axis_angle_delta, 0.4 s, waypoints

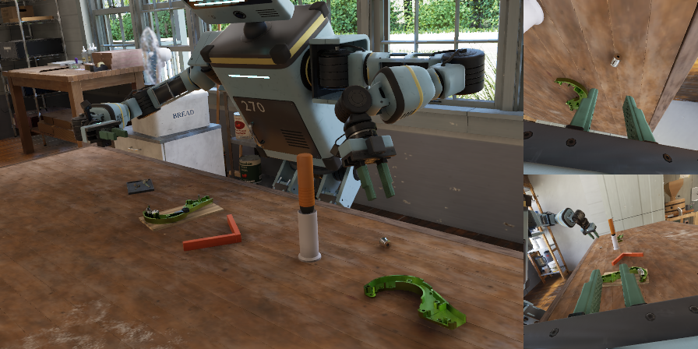R 497 -229 944, 0 100 0, 100 0 0, 26. L 350 562 874, 26 50 -83, -93 35 -8, 37. Base. Camera 1262 1144 1264, -67 -68 -30, -70 71 -7

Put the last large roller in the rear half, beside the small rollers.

right position: 0.0 0.0 -0.1; rotation: -0.50 -0.24 0.83 0.1; gripper: 2.5
left position: 0.4 0.9 -6.1; rotation: 0.55 0.26 -0.79 10.8
